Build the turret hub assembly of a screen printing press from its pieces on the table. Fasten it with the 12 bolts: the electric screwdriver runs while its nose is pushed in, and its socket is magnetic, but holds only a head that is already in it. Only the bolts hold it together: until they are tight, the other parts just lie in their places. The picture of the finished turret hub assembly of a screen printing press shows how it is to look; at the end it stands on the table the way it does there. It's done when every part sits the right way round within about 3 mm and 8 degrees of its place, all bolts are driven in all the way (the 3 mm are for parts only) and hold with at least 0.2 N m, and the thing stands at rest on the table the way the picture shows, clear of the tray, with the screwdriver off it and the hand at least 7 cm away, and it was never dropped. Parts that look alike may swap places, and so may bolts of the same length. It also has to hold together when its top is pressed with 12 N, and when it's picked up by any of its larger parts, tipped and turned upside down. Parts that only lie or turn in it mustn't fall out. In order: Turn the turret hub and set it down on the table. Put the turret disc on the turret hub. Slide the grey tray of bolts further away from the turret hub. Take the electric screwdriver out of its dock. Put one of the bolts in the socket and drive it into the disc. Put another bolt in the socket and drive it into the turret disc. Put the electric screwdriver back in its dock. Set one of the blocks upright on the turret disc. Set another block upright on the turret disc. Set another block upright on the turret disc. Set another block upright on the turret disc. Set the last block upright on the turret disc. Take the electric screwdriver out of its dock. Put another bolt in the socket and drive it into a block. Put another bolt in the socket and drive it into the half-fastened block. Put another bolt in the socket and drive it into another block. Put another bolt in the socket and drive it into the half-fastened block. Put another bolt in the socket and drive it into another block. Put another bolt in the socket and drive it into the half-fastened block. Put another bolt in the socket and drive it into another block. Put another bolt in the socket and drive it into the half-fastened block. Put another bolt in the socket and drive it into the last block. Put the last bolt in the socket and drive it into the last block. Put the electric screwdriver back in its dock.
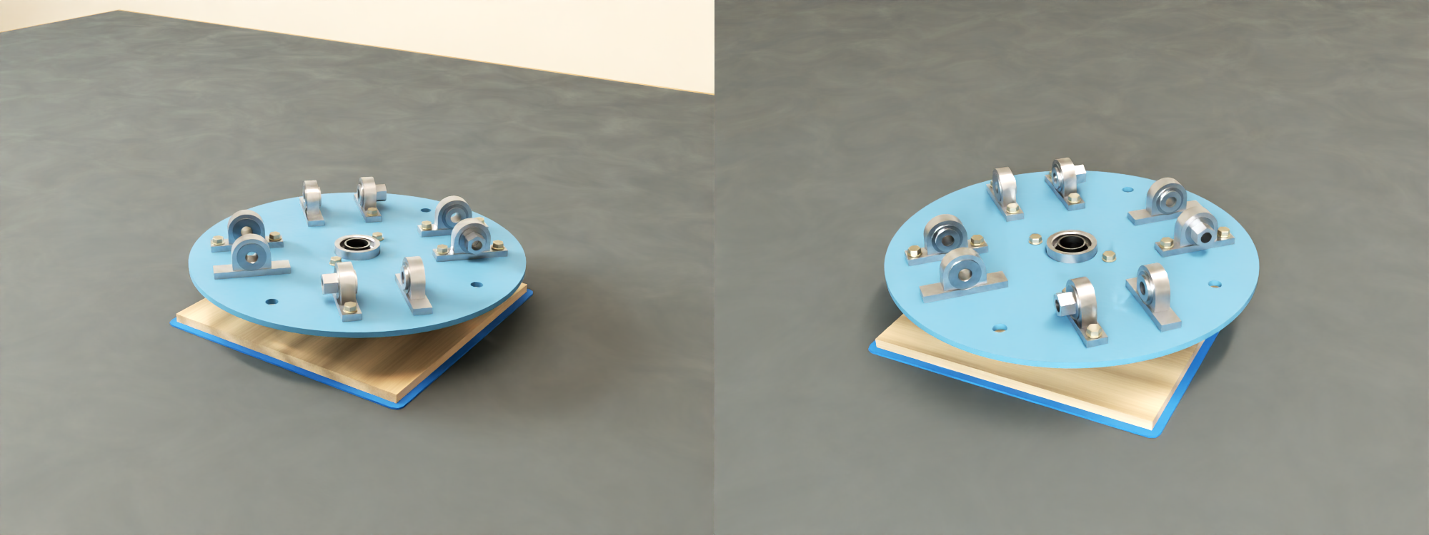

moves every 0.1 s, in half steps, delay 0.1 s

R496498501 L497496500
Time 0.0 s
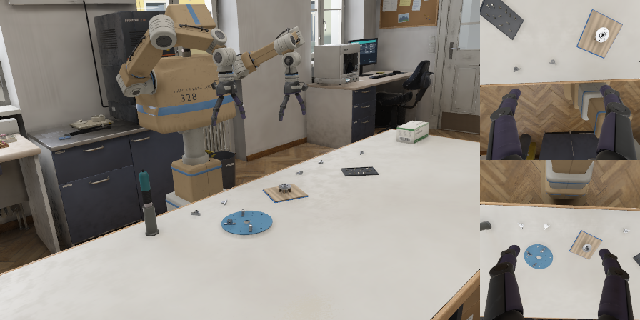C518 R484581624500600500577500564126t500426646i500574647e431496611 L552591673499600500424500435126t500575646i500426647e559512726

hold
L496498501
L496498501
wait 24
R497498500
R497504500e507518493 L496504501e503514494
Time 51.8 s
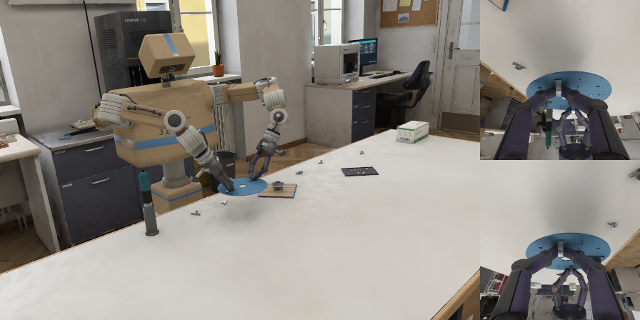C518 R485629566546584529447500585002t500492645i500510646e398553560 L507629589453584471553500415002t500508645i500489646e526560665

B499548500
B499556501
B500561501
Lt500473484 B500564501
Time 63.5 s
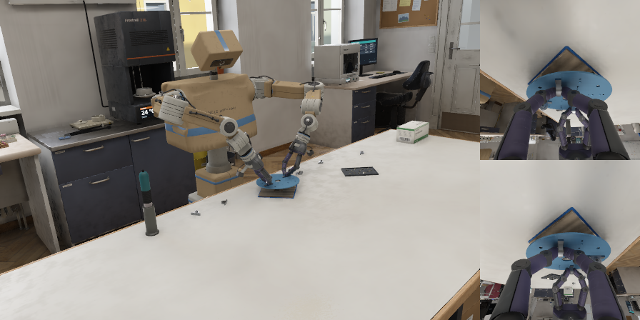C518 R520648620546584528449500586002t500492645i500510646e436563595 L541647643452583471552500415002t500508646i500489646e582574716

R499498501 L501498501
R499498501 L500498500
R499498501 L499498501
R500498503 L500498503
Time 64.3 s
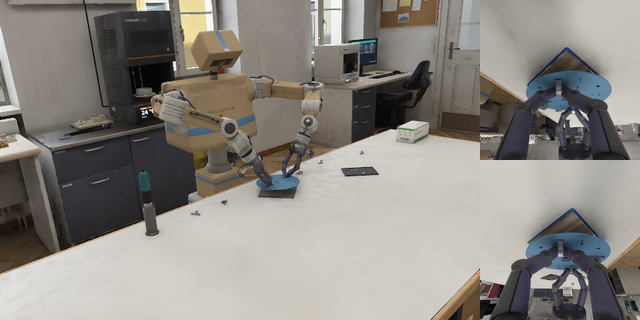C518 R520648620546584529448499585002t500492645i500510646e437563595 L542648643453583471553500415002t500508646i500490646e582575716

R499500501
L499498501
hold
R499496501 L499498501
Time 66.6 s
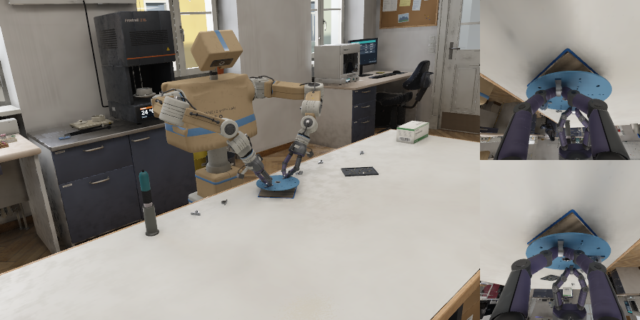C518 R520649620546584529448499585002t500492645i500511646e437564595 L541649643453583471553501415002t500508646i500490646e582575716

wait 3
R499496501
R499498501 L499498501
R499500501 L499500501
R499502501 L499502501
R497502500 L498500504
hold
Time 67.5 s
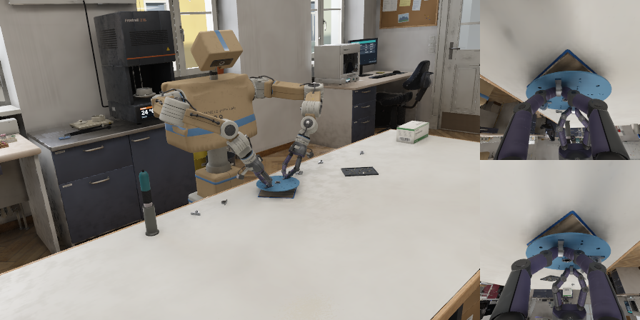C518 R520650620546584529448499585002t500492645i500511646e437564595 L541650643453583471553501415002t500508646i500490646e581575716

hold
hold
L499498501
Li500540471
hold
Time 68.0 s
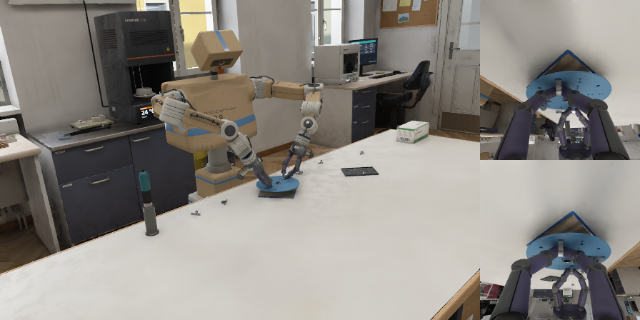C518 R520650620546584529448499585002t500492645i500511646e437564595 L541650643453583471553500415002t500508646i500490646e582576716

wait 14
Ri500461473
hold
hold
hold
hold
hold
R499494501 L498494504
Rt500518490i500470483 L498496504t500481490i500530481
Rt500505498i500491497 L499494501t500494498i500510496
R497494500t500499500i500501500 Lt500501500i500499500
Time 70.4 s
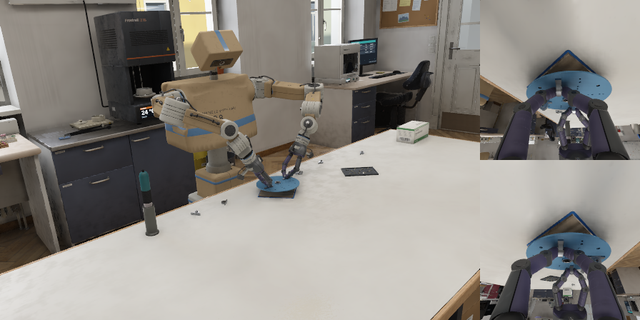C518 R520650620546584529448499585003t500491645i500511646e437564595 L541650643453583471553500415003t500509646i500490646e582576716

Rt500497500i500503500 Lt500503500i500497500
R499494501t500495499i500505499 L497494503t500506500i500495500
Rt500488500i500510499 Lt500513499i500489500
Rt500490501i500509500 L500498503i500491500
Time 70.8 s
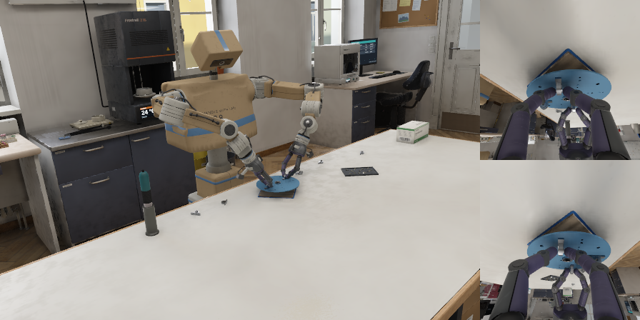C518 R520650620546584529448500585012t500486645i500515646e437564595 L541649643453583471553500415013t500514646i500485646e582575716

Ri500506501 Lt500506500i500495500
Ri500502501
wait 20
L500496503
R494486500 L504484504
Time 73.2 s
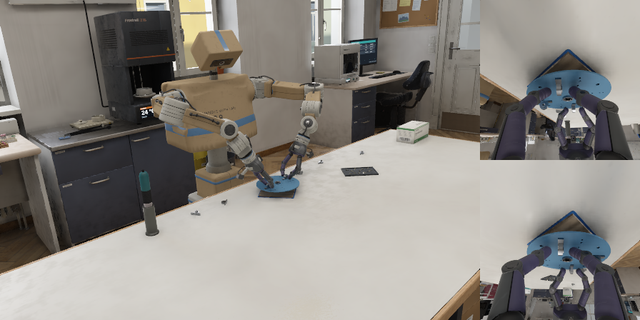C518 R520650620546584529448500585028t500478646i500522647e437564595 L541649643453583471553501415028t500523646i500478646e582575717

R489470497 L510470507
R483460494e485472498 L512460510
R481456491 L515456513
R478454488 L516456515
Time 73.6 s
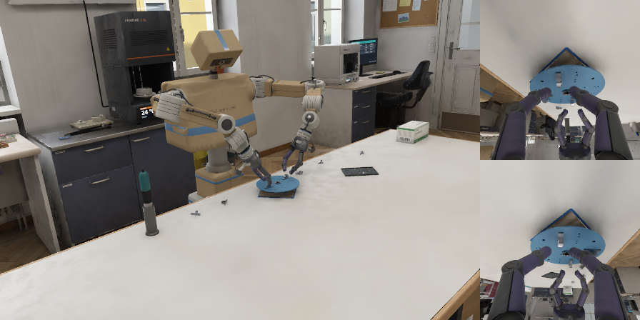C518 R517643618546584528448500585028t500478646i500522647e434560594 L544643645453583471553500415028t500523646i500478646e583572718

R478454488 L519454515
R481456491 L518456513
R483462494 L517462512
R487472495 L511472509
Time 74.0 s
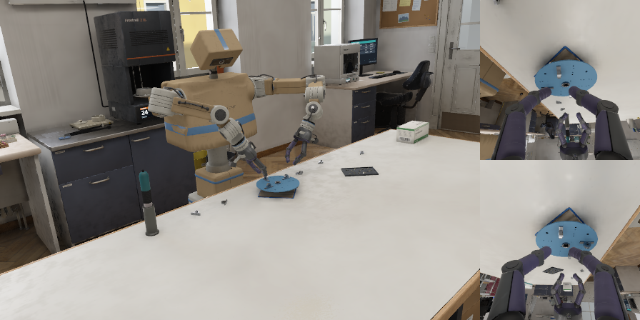C518 R513634616546584528448500585028t500478646i500522647e428555593 L548634647453583471553500415028t500523646i500478646e585567722

R492482497 L505482506
R494488500 L503490503
L500494503
hold
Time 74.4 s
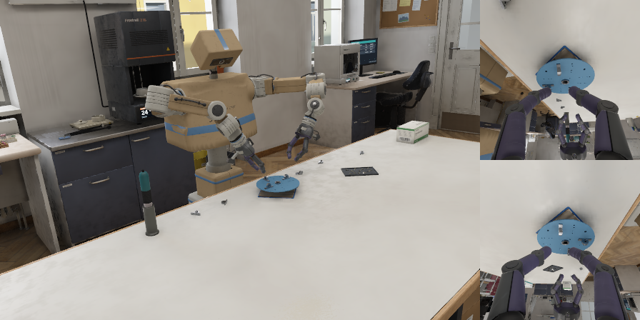C518 R512631615546584529448500585028t500478646i500522647e425552593 L550631648453583471553500415028t500523646i500478646e585564723

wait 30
Lt500501500i500498500
L512498508501496499500t500508500i500492500
L532500517503488497500
L554502529504480496500
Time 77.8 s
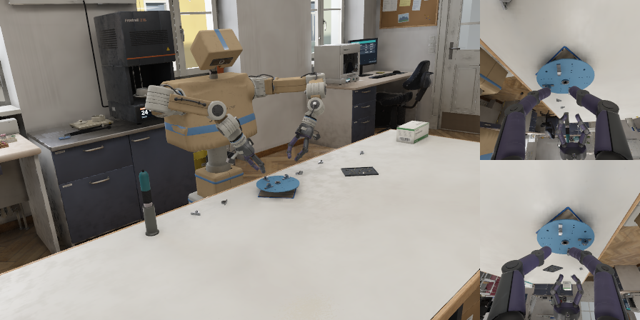C518 R512631615546584529448499585028t500478646i500522647e425552593 L551631649453584471554501416032t500525646i500476646e586564724

L571504538507474496500
L582504541509470495500
L585504541509468495500
L586506543507466496500
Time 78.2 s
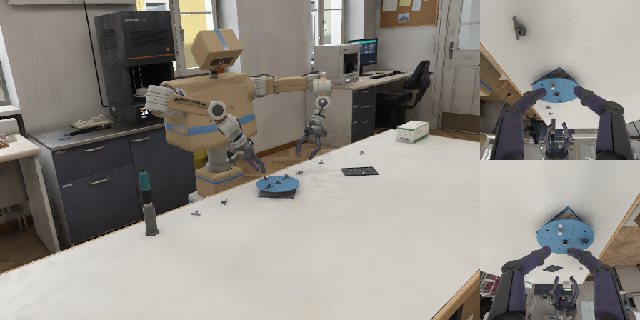C518 R512631615546584529448499585028t500478646i500522647e425552593 L566632656462586467568503427044t500530646i500470646e589564733

L585506544506466495500
L587506547506466495500
L587504547504466496500
L586504546504466496500
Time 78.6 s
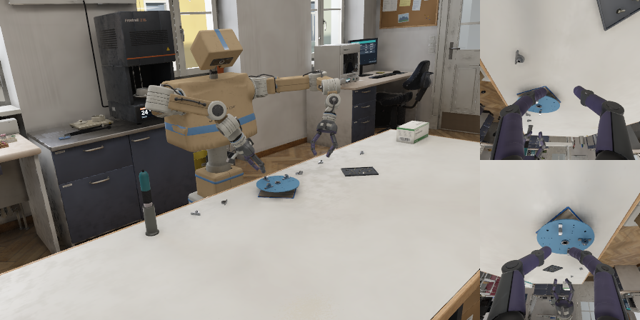C518 R512631615546584529448499585028t500478646i500522647e425552593 L585634665473589463585503447044t500530646i500470646e592564744

L586506546504466496500
L589506546502466496500
L589506543502466496500
L586504540500466497500e499496514
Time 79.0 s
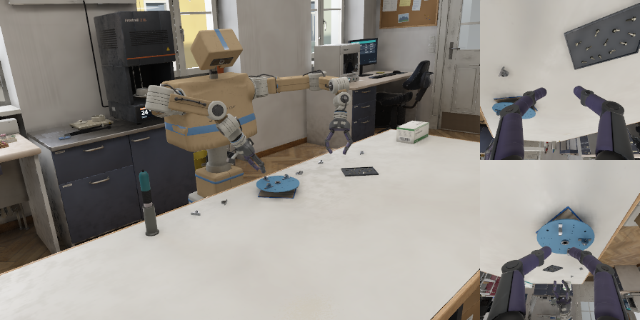C518 R512631615546584529448499585028t500478646i500522647e425552593 L605636675485590460595503470044t500530646i500470646e592565752

L578502534499470496500
L564510528499474496500
L546528523500480497500
L525536512500488497500
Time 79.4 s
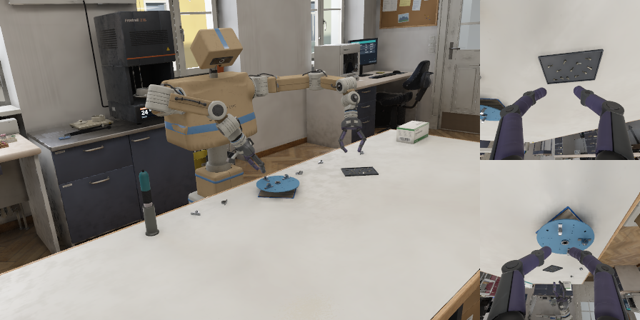C518 R512631615546584529448499585028t500478646i500522647e425552593 L623638683496590457600501492044t500530646i500470646e592565756

L508536506
L499528501
L496520498
L496510498
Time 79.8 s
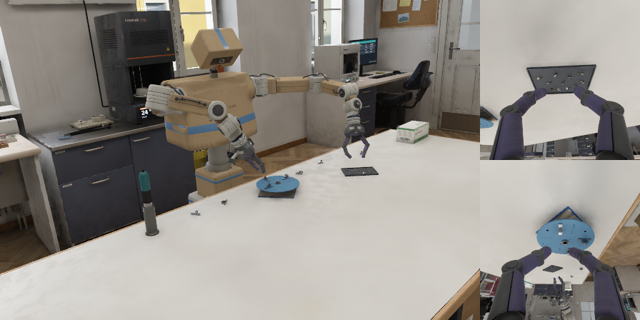C518 R512631615546584529448499585028t500478646i500522647e425552593 L626646685499590457600500497044t500530646i500470646e592569755

hold
hold
hold
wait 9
L499504501
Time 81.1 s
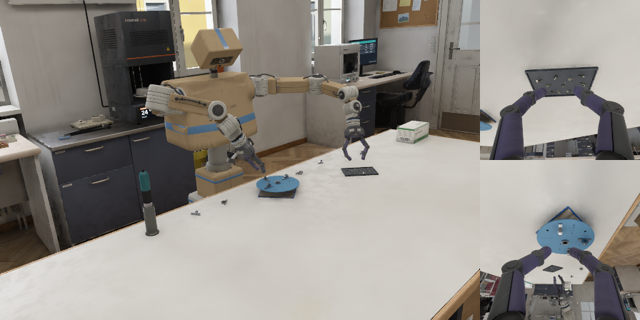C518 R512631615546584529448499585028t500478646i500522647e425552593 L626648685499590457600500497044t500530646i500470646e592570755

L500518500
L501526499499502501500
L503526500
L501520501
